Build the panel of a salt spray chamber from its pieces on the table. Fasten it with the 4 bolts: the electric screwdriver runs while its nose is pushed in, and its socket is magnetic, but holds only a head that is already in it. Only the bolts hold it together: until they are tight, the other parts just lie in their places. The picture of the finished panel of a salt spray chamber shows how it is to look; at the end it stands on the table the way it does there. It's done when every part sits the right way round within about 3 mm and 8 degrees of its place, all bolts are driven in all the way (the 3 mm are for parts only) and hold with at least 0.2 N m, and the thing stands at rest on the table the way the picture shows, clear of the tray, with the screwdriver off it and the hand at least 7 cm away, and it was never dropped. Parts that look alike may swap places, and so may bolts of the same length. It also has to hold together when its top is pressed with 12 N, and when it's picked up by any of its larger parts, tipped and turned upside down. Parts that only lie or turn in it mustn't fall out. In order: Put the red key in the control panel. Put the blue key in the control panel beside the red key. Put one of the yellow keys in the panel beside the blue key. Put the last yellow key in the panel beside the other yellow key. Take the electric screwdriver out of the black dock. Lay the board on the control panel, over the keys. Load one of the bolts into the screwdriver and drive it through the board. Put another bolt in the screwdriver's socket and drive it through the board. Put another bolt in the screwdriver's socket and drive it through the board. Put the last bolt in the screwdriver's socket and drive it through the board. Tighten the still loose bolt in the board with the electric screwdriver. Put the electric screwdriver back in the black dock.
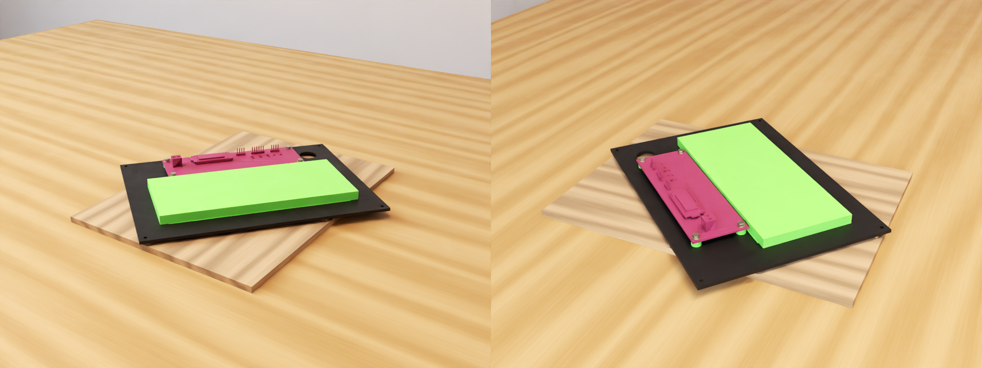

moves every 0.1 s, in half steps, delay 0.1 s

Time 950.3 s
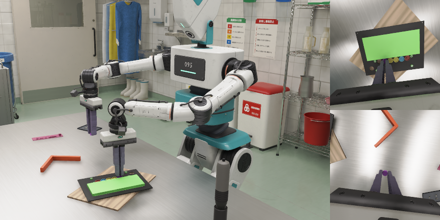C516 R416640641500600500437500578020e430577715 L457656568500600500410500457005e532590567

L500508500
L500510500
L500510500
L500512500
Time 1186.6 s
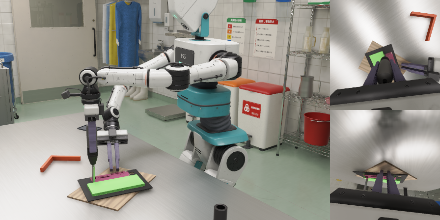C516 R451658583516564425598499521014e452585702 L435624555500600501475499597038e510558559

hold
hold
hold
hold
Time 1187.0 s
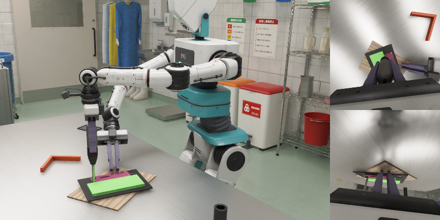C516 R451658583516564425598499521014e452585702 L435624555500600500476500597038e510558559

hold
L500502500
L502494501
L502480501
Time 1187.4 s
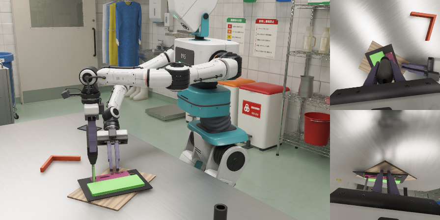C516 R451658583516564425598499521014e452585702 L435623555500600500476500597038e510558559

L501462503
L493450517
R501504503 L483462532
L478484539
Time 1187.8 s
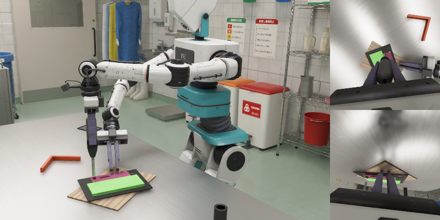C516 R450658583516564425598499521014e452585702 L433616558500600501476499597038e508555561

L480502539
L489512528
L495514511
L499508502
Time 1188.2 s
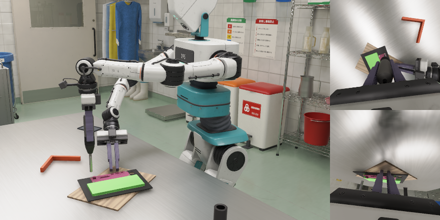C516 R450658583516564425598499521014e452585702 L431618564500600501476499597038e506556564

hold
hold
hold
hold
hold
L500498500
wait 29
L499498497
L499502497
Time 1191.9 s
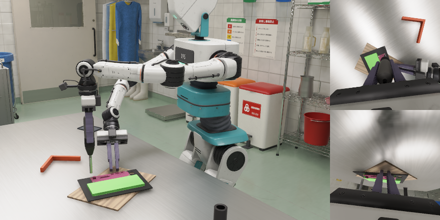C516 R450658583516564425598499521014e452585702 L431619564500600501476499597038e506556564

L501506498
L501510498
L499510497
L500508500
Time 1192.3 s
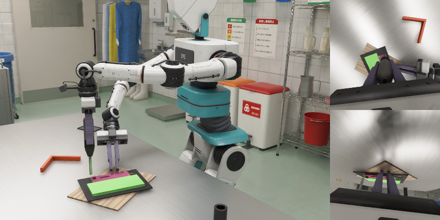C516 R450658583516564425598499521014e452585702 L430621563500600501476499597038e506557564

hold
hold
hold
L500498500
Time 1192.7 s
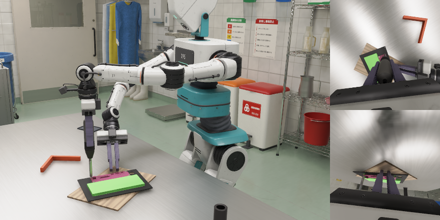C516 R450658583516564425598499521014e452585702 L430622564500600501476499597038e506558564

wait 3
L500498500
L502502501
L501506503
L499506502
L497508501
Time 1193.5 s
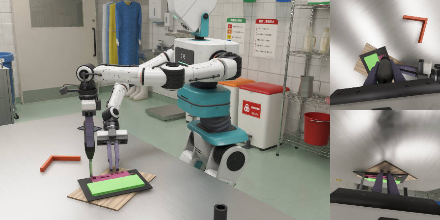C516 R450658583516564425598499521014e452585702 L431623564500600501476499597038e506558564

L497510501
L498506499
hold
hold
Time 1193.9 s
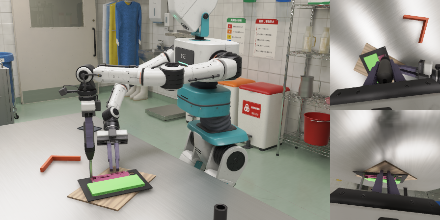C516 R451658583516564425598499521014e452585702 L430623564500600500476500597038e505558564

L501506498
hold
L502504501e505496493
hold
